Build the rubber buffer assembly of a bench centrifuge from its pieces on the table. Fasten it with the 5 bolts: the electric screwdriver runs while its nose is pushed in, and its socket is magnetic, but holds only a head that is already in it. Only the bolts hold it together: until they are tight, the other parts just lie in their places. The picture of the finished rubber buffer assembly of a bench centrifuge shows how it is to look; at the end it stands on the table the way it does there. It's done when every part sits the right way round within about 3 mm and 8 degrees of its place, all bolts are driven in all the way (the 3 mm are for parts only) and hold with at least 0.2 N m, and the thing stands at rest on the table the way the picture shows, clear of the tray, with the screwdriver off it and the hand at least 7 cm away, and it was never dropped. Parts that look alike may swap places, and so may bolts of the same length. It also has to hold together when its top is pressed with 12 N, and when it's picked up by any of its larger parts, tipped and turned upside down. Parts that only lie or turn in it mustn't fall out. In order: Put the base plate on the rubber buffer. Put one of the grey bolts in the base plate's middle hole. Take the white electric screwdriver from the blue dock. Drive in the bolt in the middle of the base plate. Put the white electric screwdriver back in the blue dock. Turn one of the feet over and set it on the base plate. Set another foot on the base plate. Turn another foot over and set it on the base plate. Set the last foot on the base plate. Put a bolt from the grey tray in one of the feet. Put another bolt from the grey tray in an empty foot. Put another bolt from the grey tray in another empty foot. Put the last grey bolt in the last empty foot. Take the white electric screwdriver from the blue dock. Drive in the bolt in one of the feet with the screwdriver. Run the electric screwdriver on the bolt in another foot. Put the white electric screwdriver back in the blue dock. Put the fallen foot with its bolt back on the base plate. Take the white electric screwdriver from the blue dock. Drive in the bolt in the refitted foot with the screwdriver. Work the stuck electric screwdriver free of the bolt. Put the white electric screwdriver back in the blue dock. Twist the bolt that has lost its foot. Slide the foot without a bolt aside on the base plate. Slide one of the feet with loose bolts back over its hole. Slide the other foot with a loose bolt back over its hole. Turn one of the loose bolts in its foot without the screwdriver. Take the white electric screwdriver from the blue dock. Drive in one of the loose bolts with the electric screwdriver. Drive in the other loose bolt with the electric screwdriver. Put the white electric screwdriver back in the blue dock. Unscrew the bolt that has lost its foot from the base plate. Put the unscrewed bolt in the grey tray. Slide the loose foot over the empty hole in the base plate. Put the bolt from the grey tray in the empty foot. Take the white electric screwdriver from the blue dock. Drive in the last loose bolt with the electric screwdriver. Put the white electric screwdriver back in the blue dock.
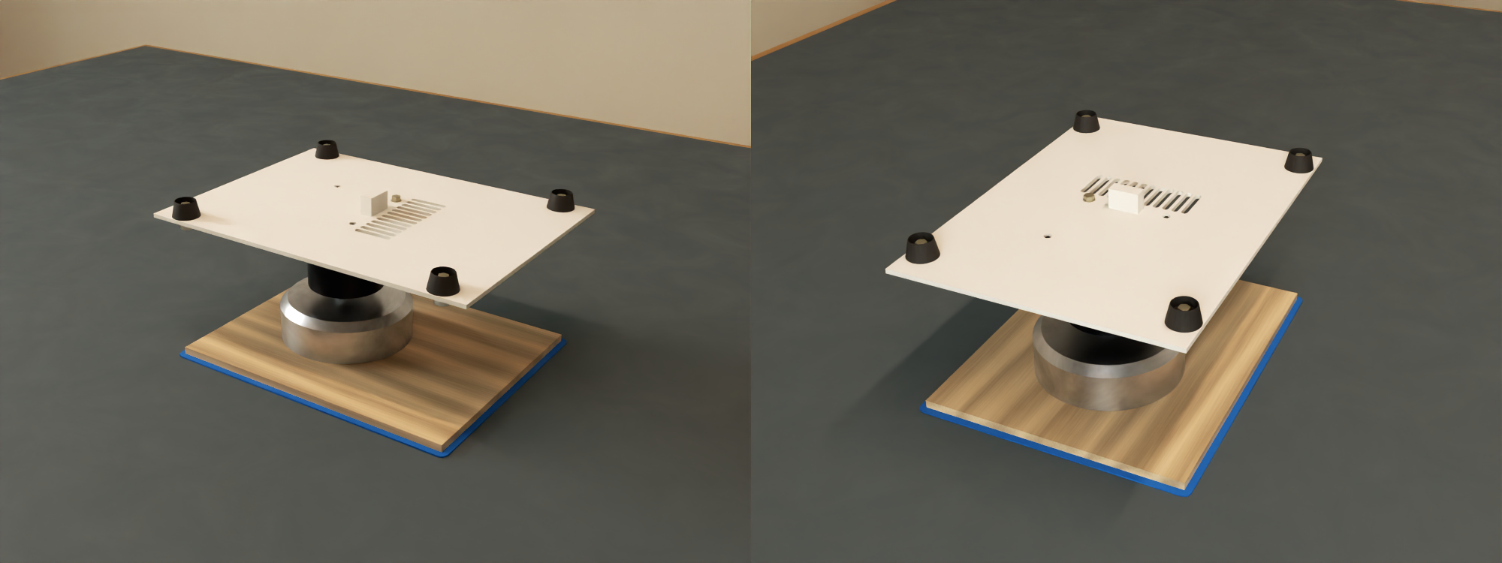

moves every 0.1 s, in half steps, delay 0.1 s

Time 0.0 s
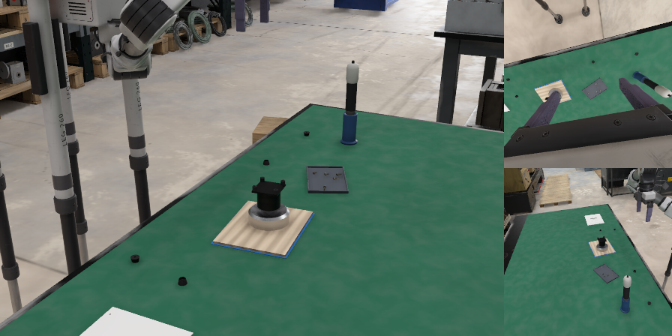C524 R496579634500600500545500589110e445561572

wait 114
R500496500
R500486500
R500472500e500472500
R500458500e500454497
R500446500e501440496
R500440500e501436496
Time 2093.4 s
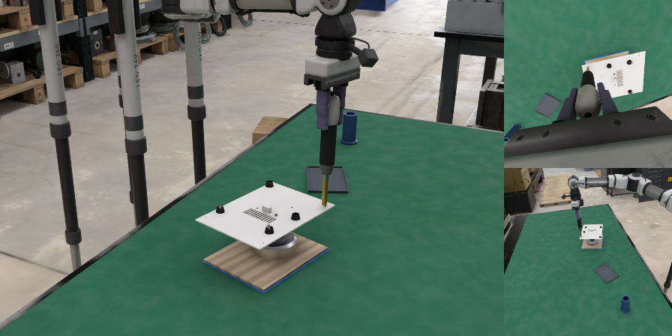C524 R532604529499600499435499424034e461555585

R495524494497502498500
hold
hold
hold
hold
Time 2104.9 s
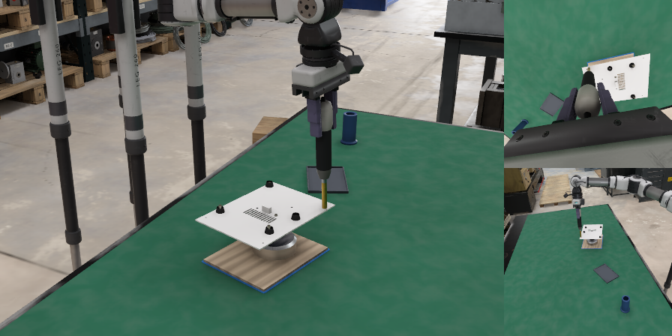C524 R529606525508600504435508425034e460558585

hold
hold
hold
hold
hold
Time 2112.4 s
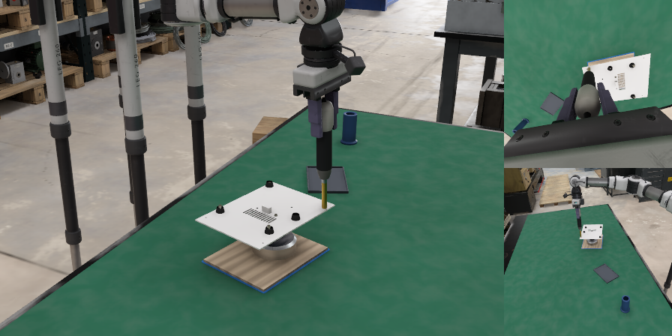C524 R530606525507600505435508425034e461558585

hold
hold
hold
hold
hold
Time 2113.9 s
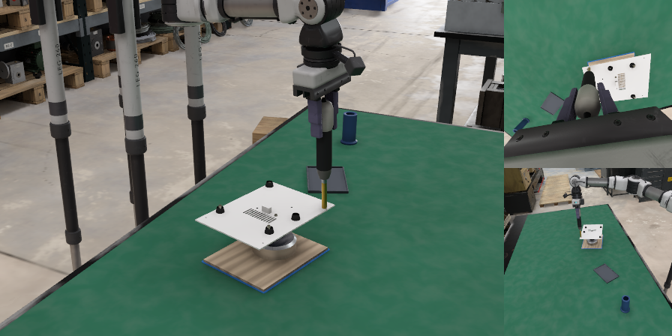C524 R529606525507600505435509425035e461558585

hold
hold
hold
hold
hold
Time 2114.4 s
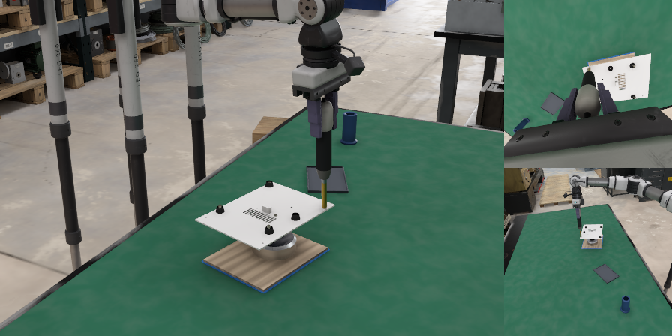C524 R529606525508600505435509425035e461558585

hold
hold
hold
hold
hold
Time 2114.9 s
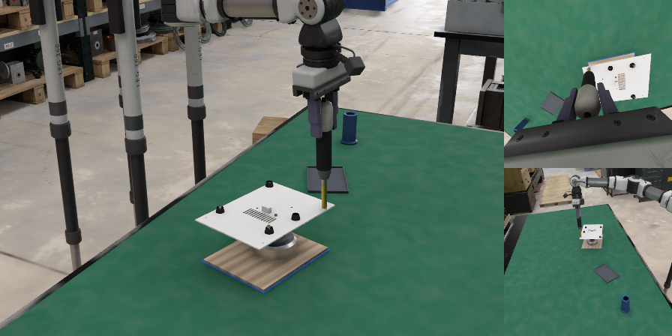C524 R529606525508600505435509425035e461558585

hold
R485542494512502491500
R485544494513502490500
R483546492514502488500
hold
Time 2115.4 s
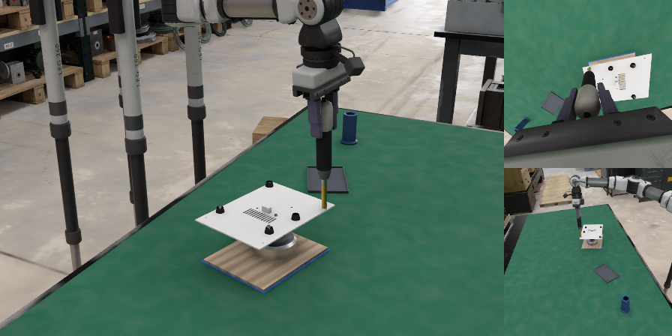C524 R529606525509599507435511425035e462558585

R483548490513502490500
R481550488513502490500
R480550487
R480550487512504491500
hold
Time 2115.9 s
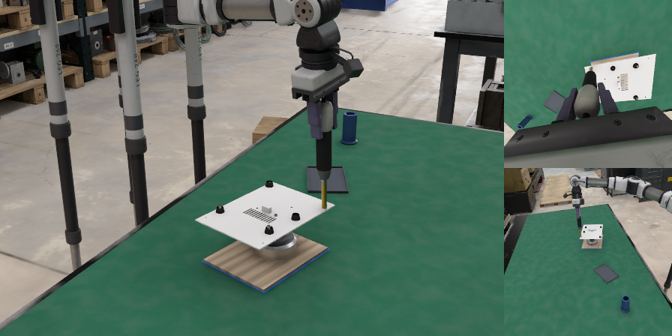C524 R530606525511599509436514425036e462559584

hold
hold
hold
hold
hold
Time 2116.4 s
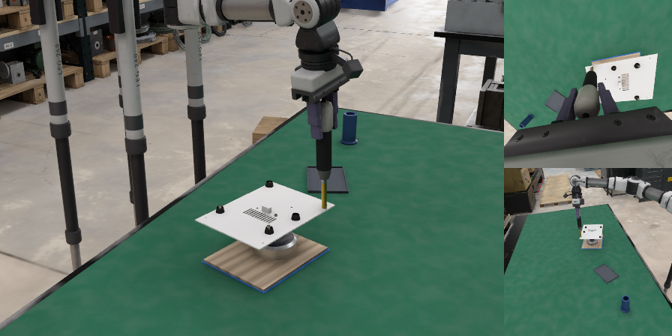C524 R530606525511599510436515425036e463559584

hold
hold
hold
hold
hold
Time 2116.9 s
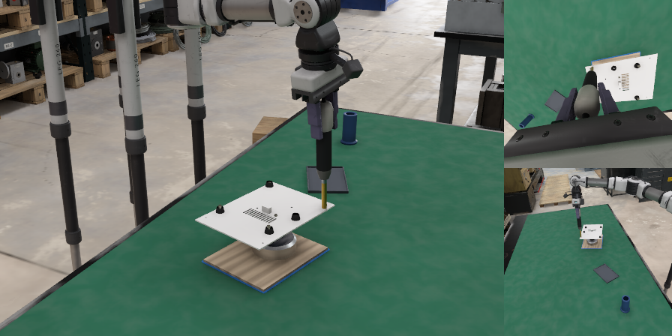C524 R530606525511599510436515425036e463559584

hold
hold
hold
hold
hold
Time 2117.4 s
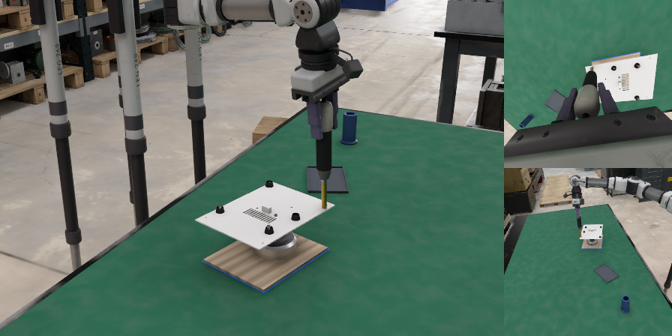C524 R530606525511599510436515425036e463559584

hold
hold
hold
hold
hold
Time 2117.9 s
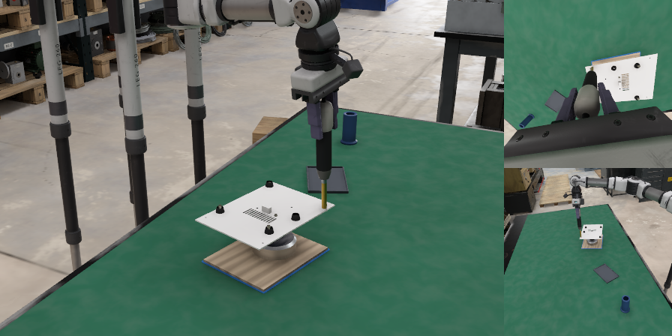C524 R530606525511599510436515425036e463559584

hold
hold
hold
hold
hold
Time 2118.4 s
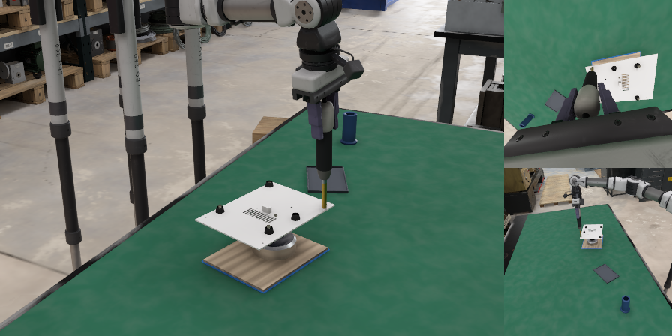C524 R530606525511599511436515425036e463559584

hold
hold
hold
hold
hold
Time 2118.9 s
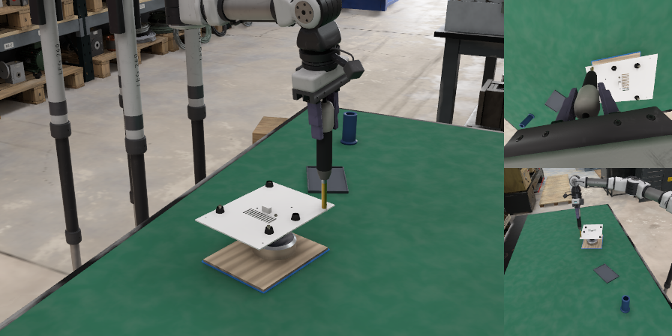C524 R530606525511599511436515425036e463559584

hold
hold
hold
hold
hold
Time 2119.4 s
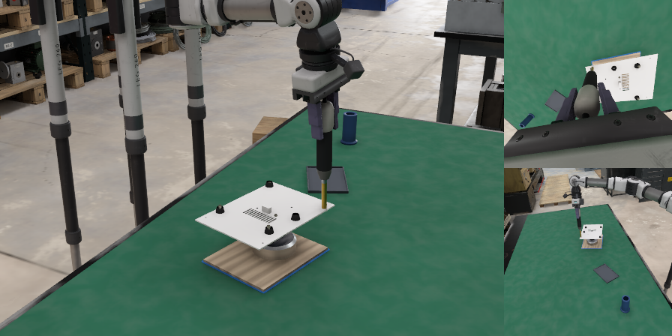C524 R530606525511599511436515425036e463559584

hold
hold
hold
hold
hold
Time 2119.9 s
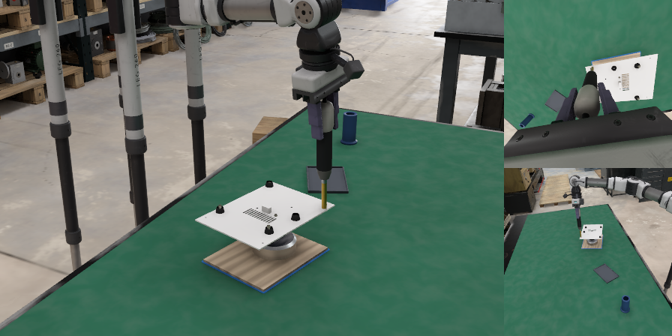C524 R530606525511599511436515425036e463559584

hold
hold
hold
hold
hold
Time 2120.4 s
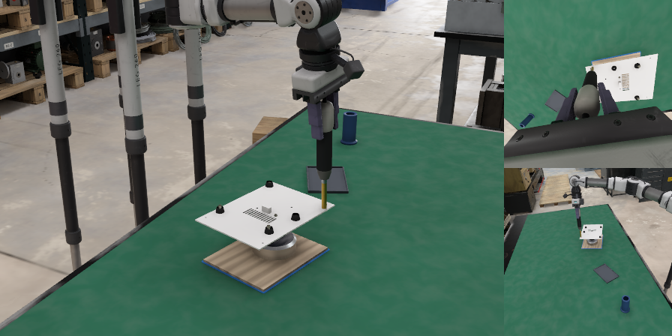C524 R530606525511599511436515425036e463559584

hold
hold
hold
hold
hold
